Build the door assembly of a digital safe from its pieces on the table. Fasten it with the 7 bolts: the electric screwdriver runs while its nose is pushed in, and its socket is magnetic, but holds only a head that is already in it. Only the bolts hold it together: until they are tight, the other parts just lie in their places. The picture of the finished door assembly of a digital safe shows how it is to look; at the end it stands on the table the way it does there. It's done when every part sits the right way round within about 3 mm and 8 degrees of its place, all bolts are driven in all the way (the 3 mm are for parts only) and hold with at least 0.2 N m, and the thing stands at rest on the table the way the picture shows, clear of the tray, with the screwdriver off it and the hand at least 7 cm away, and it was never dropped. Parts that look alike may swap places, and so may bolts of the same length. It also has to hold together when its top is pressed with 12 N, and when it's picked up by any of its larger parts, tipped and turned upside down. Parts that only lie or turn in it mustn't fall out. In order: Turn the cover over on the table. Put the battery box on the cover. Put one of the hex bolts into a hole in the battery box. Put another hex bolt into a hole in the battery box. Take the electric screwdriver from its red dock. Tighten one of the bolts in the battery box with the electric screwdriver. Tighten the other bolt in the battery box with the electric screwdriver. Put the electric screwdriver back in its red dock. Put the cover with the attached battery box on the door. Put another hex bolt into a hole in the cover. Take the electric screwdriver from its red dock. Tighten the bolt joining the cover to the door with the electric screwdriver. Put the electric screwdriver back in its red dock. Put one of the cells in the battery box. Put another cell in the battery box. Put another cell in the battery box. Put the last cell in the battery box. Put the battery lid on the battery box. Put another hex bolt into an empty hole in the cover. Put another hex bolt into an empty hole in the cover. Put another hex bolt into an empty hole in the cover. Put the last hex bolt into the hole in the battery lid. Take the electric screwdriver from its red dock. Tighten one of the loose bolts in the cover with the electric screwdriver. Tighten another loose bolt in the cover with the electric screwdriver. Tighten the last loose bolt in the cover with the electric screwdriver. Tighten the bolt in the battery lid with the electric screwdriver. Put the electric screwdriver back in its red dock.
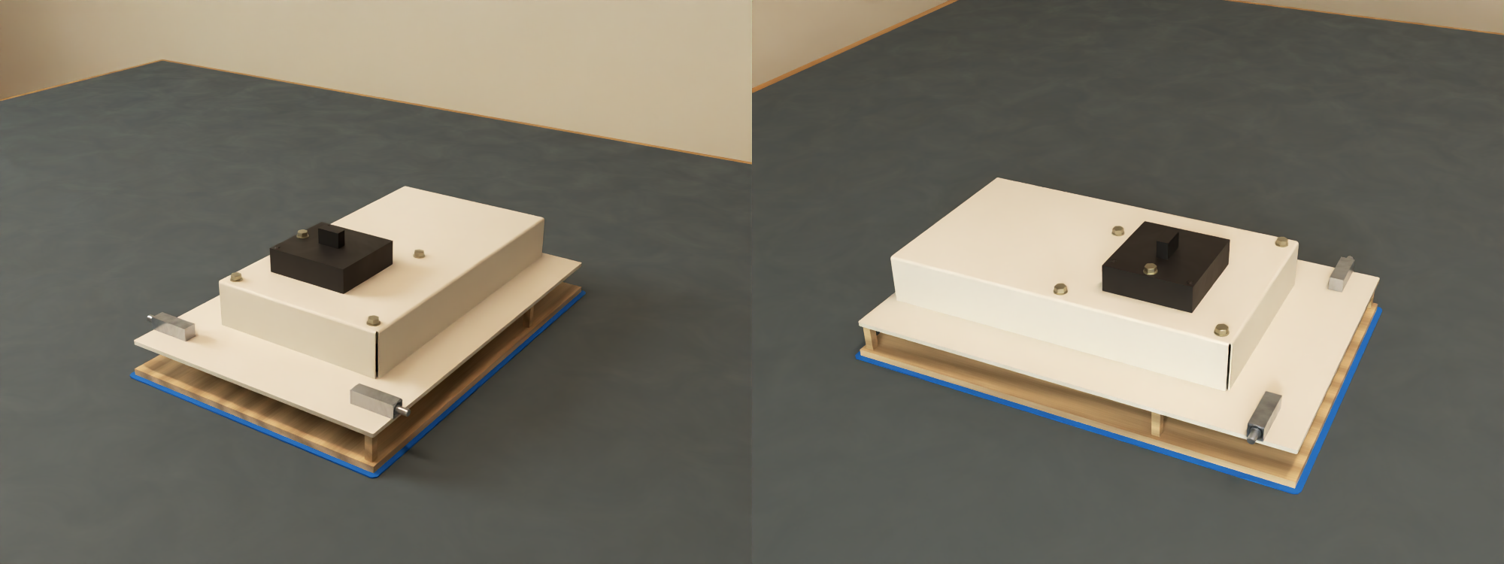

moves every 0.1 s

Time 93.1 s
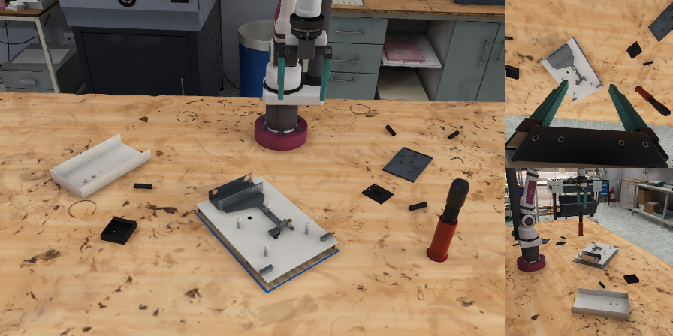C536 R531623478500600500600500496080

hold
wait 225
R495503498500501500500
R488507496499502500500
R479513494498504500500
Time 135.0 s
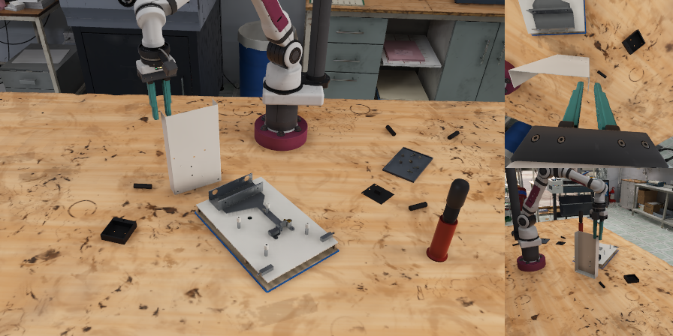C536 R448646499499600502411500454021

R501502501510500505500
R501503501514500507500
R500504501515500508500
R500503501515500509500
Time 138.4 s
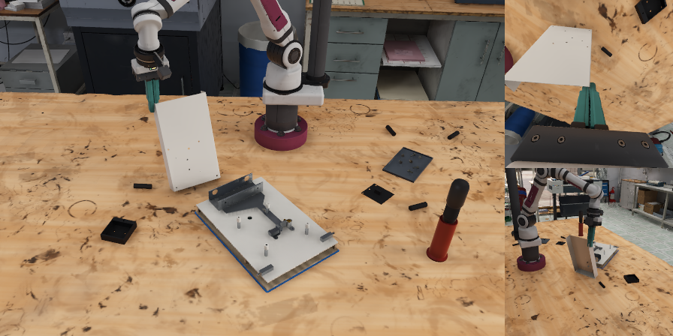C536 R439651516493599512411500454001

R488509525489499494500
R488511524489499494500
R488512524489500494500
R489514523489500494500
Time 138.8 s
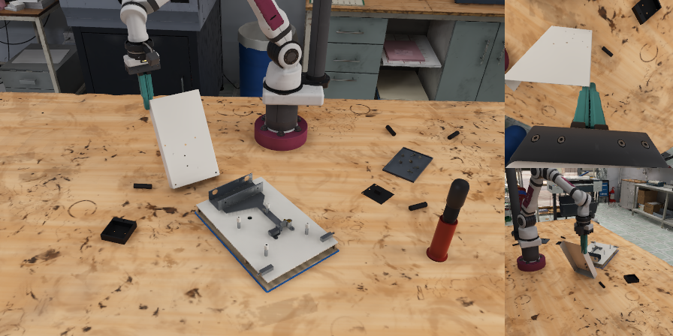C536 R434656526504600493411500454000

R491515520489499494500
R492517517489499494500
R493519515489500494500
R494521512489500494500
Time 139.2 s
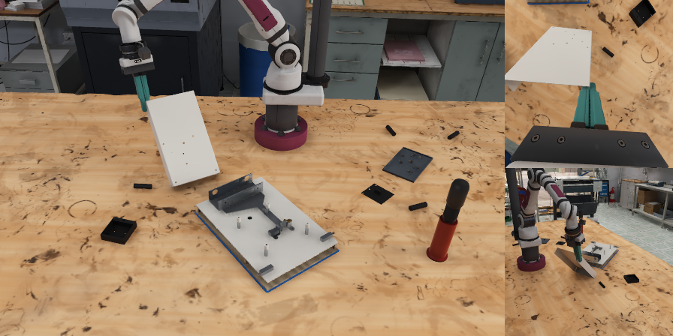C536 R430662533512596477411500454001

R496522508489500494500
R497523506489500494500
R498525504489500494500
R499525502489501494500
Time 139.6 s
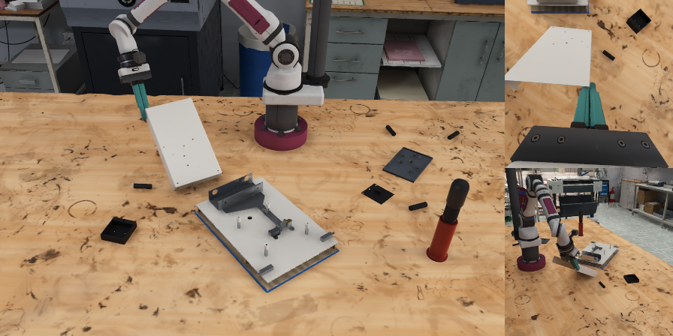C536 R428672537523587457412500453001

R500526500489501494500
R501527498488501494500
R502527498488500494500
R501527498489500494500
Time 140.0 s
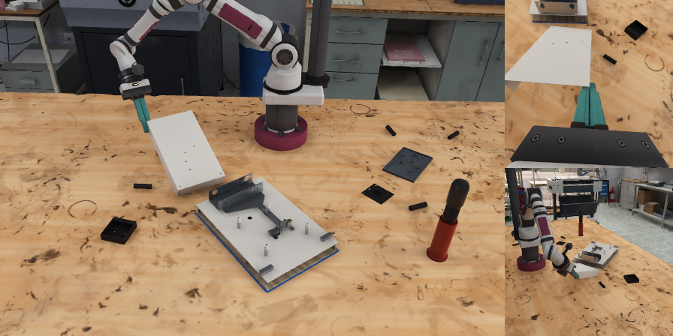C536 R429683537532574441412500453001

R501527497489501494500
R502527497489501494500
R502527498490501494500
R501522498492501496500
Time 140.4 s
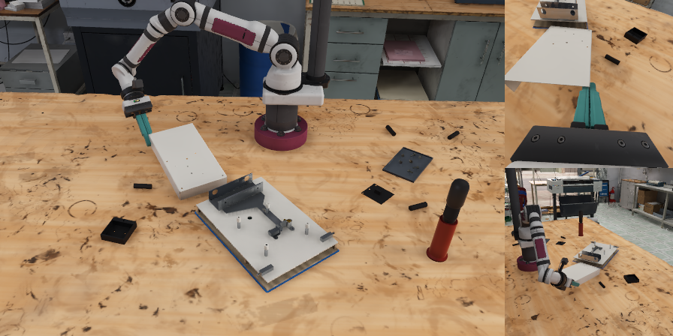C536 R429693537537561430412501453001

R501517498494501497500
R501513499496501498500
R501511499497501498500
R500509499497500498500
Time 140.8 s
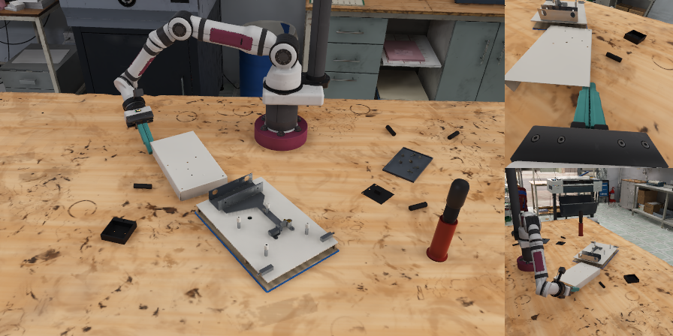C536 R430701537540551424411501454001

R500508499497500498500
R500505499
R500502499
hold
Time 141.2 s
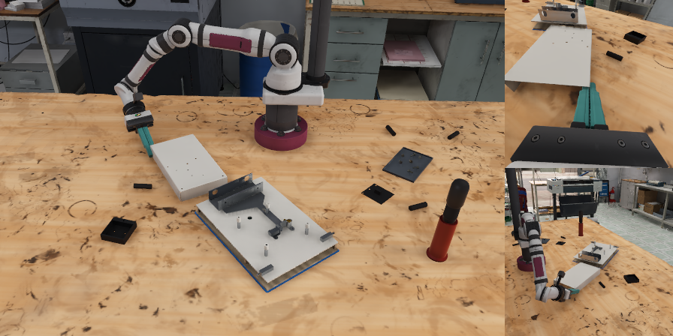C536 R429703536542547422412501453001

hold
R500500499501500500514
R500501499500501500511
hold
hold
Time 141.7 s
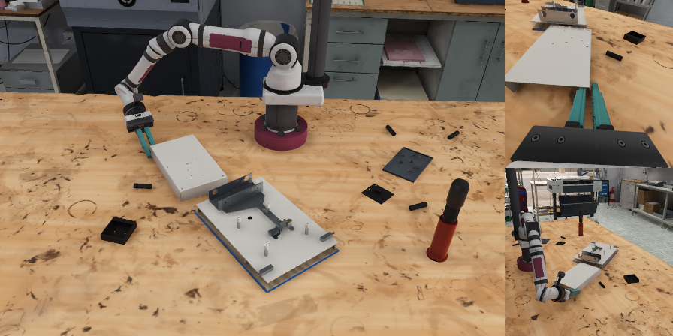C536 R429703536541547422411500454012

hold
hold
hold
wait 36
R499499503
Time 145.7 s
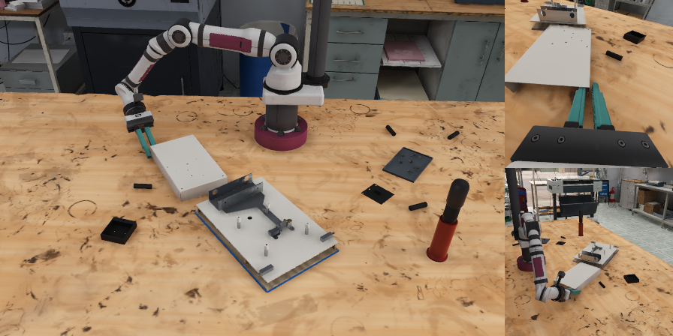C536 R429703536541547422411501454012

R495497508
R493495513
R492493514
R492488514
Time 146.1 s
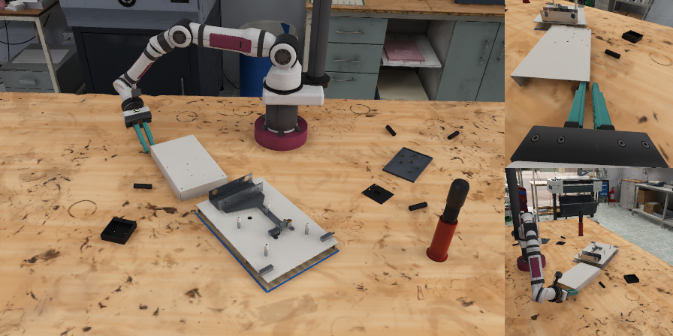C536 R427701541541547422411501454012

R493479512501499500500
R495477503504499498500
R498484489510499496500
R500493478514499495500
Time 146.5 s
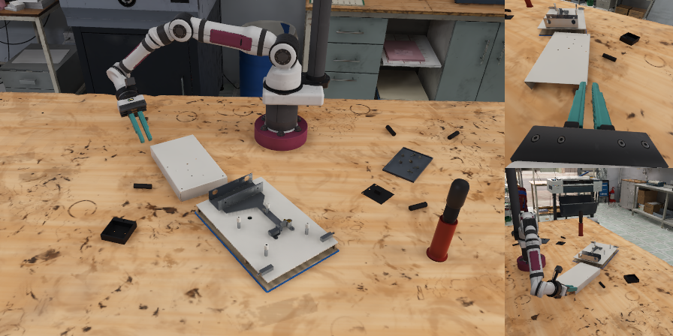C536 R425693542543552426412506453012

R502499472516499495500
R502501470517500496500
R502502469517501497500
R501502469517502498540
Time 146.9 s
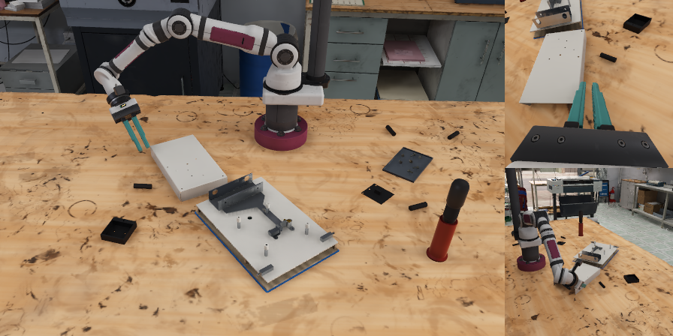C536 R425693531547564439413522456012

R499502469517503499540
R498502467517504500540
R499502466516505502540
R499502465516506503540
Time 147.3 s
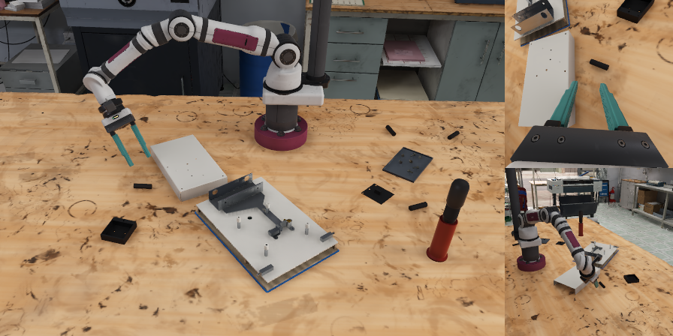C536 R425694516545578457411534469050

R499501465515507504530
R499500464514508506500
R499500462513509508500
R498501461512510508500
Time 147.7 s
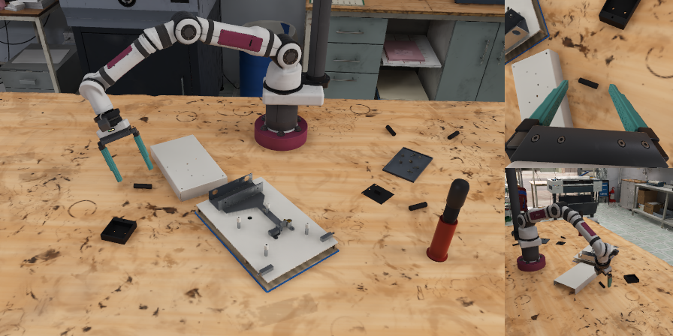C536 R425694500534589472406532486080

R498502459510511509500
R498501456508511511500
R498501455506512512500
R498501455503513512500
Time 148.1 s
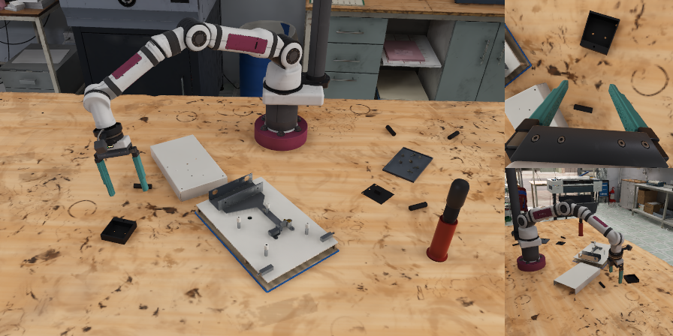C536 R424694484519596480402520503080

R497500456500513511500
R497499458498512510500
R497500463497511509500
R497500471496508507500
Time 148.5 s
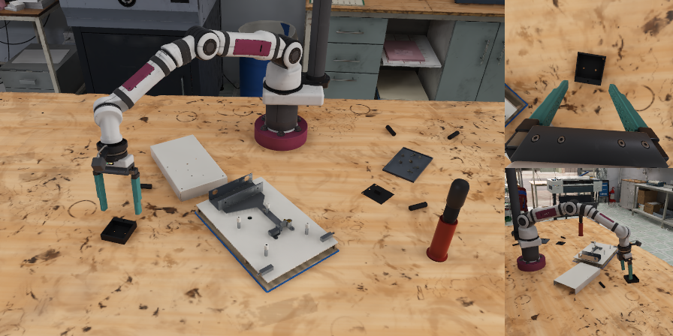C536 R423694466501598479402506521080

R498500481497505505500
R498500490498503503500
R499500496
R499500498499501501500
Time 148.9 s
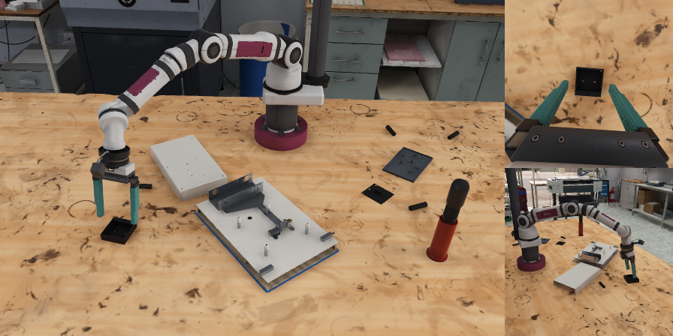C536 R422694458493597476404500528080

hold
hold
hold
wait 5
R500505500
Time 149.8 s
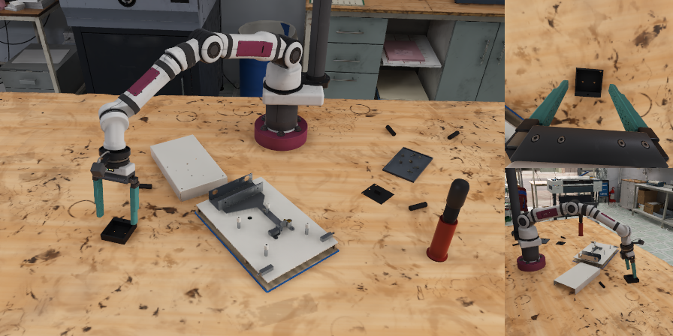C536 R422694458493597476404500529080

R500512500500499500494
R499515499
R499515499
R500514500
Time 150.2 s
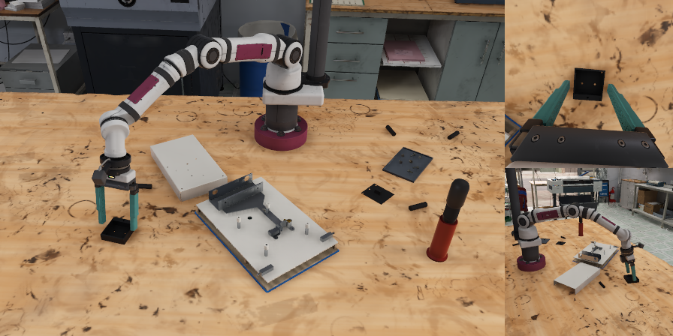C536 R422700458493597476404500528074

R500512500
R500508500
R500504500
hold
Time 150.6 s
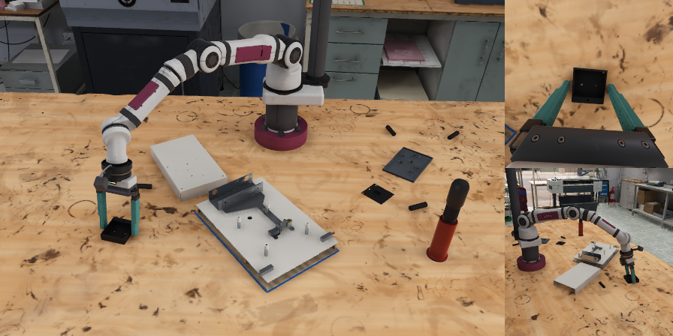C536 R422704458493597476404500528074

hold
R500500500499500500460
R500500500499500500460
R499500500500500500460
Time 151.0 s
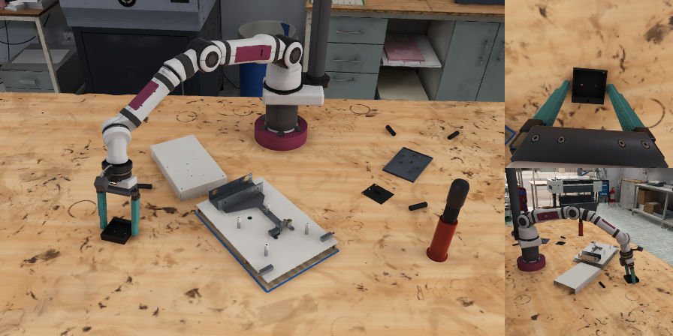C536 R422704458493597475404500528074

hold
R500500500
R500500500500500500460
R500500500500500500490
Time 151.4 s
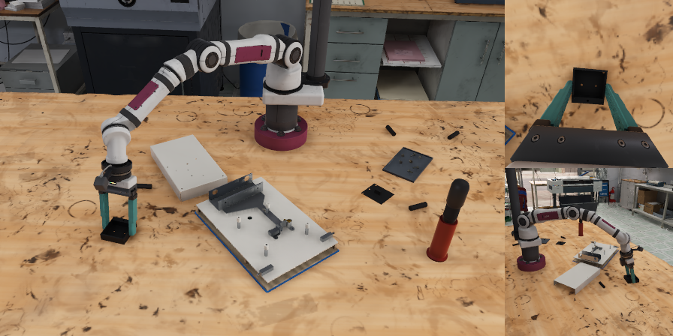C536 R422704458493597475404500528061

R500500500500500500490
R500500500500500500490
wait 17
R500495500
R500487500
R501480501500498500500
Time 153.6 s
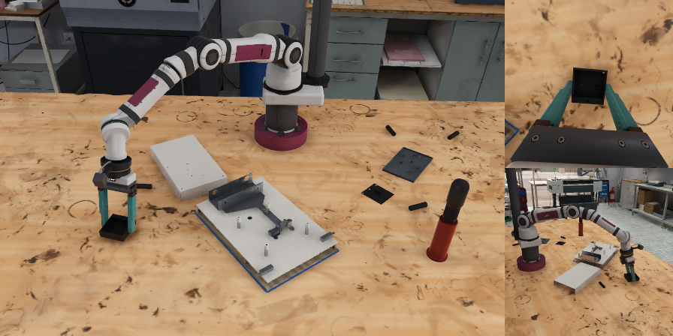C536 R422701458493597475404500528061

R503475504500494500500
R506478508500490500500
R509488510501485499500
R511495511501483499500
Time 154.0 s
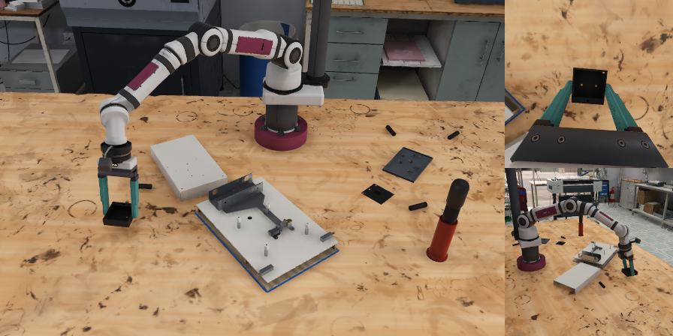C536 R425693461497597474401500511061

R511498512500482499500
R511498513500482500500
R511497513501482500500
R512497513501481500500
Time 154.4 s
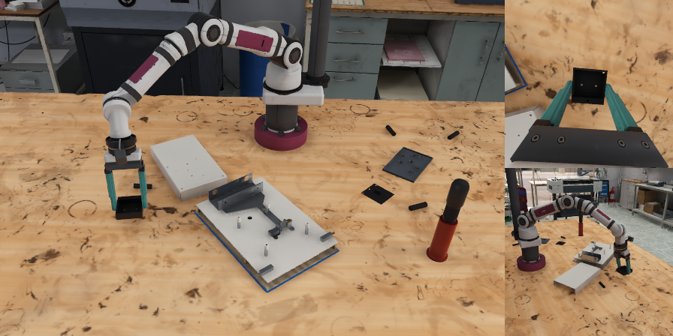C536 R429692467504597475401499484061

R512498513501481499500
R512499513501482499500
R511498513500482499500
R510498513500482500500
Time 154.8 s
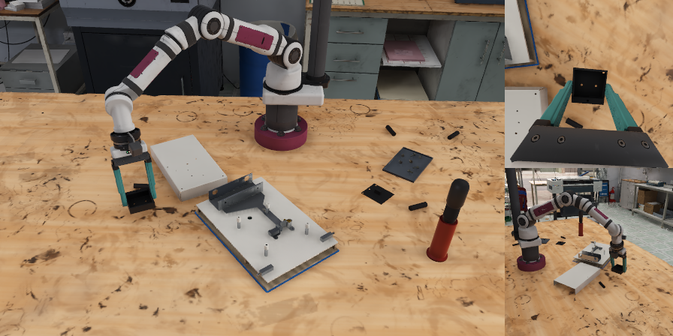C536 R434691472511597476410500457061

R511498514501482500500
R511498514501482500500
R510498513500482499500
R510497513500482499500
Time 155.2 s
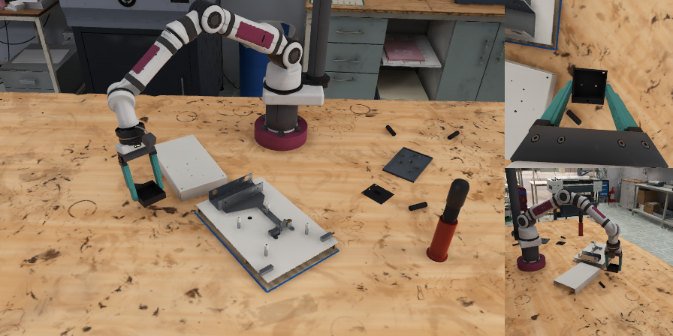C536 R438690478517597480424500435061

R510497514501482500500
R511498514501482500500
R511498514501482500500
R510498514501482500500
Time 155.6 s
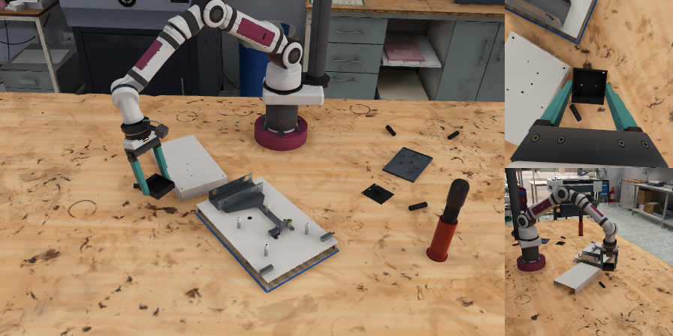C536 R442689483520597486445500417061

R511498513501482499500
R511498513500482499500
R510498514500482499500
R510498515501482500500
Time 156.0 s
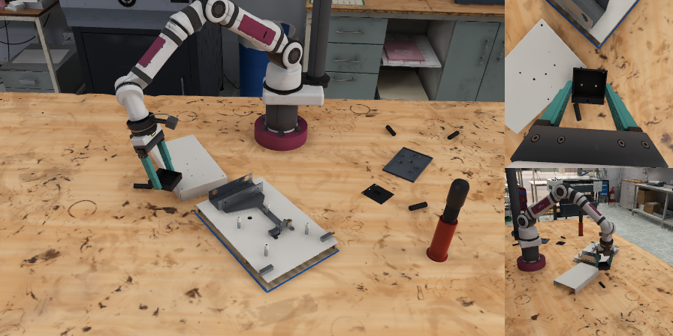C536 R447688489524597492469500405061

R510498515501481500500
R510498514501481500500
R510497514501482500500
R510497514500482500500
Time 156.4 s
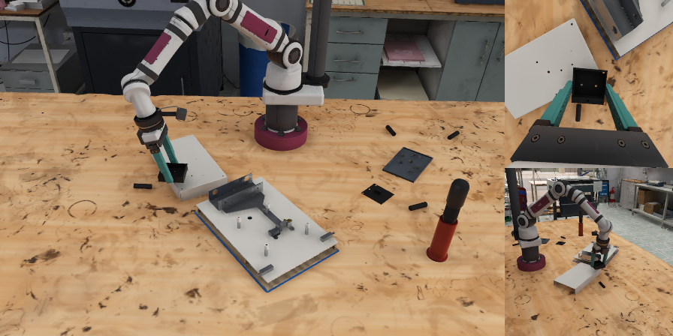C536 R451687494525597498493500400061

R509498514500482499500
R509498513501482499500
R510498513501482500500
R510497513501482500500
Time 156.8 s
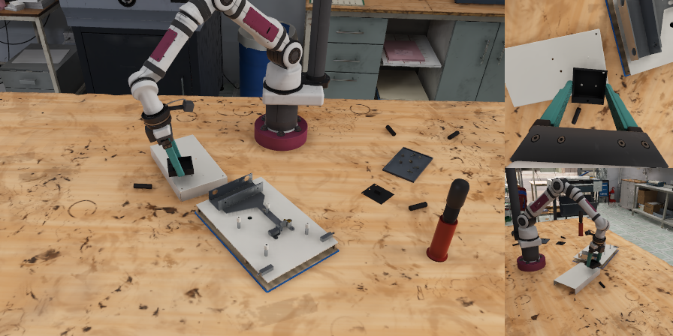C536 R455686499524597505520500402061

R510497514501482500500
R509501513500484500500
R507507511500487500500
R504511507501491499500
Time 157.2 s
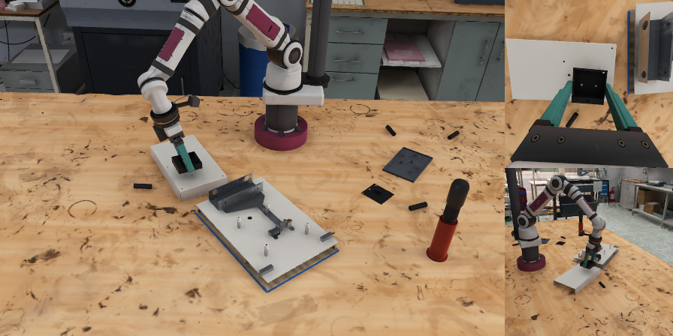C536 R459688505522597511544500410061

R501514503
R500512501500499500500
R500506500
hold
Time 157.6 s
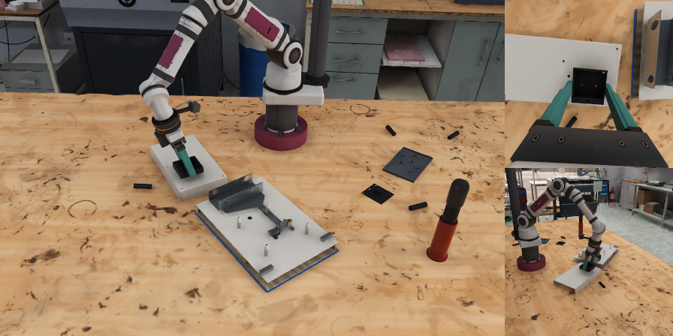C536 R459692505522597512546500411061

hold
R500500500
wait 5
R501502501
R501505502
R501506502500499500500
